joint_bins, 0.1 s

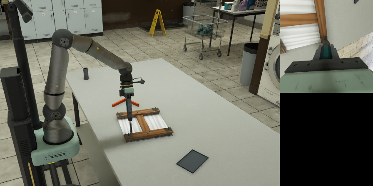R joints 0 8 0 120 -28 59 24, 422 -94 169, -6 -40 -91, -13 -90 40, 27. Torso joints 405. Base. Camera -22 -1293 919, 35 82 -45, 92 -39 0

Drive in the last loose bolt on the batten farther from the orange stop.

131 124 127 126 137 129 118 39 128 128 128 128
